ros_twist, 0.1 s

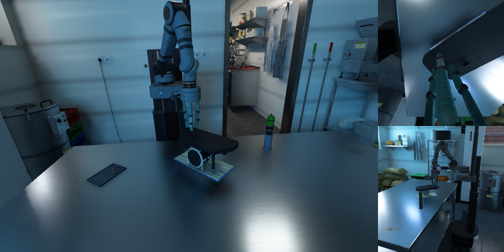R 423 149 165, 0 0 -100, 59 81 0, 42. Base. Camera 1293 115 512, -93 2 -37, 4 100 -5

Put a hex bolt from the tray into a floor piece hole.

twist: {linear: {x: 0.000, y: 0.000, z: 0.000}, angular: {x: 0.00, y: 0.00, z: 0.09}}
gripper: {position: 0.017}
cmd_vel: {linear: {x: 0.000, y: 0.000}, angular: {z: 0.00}}
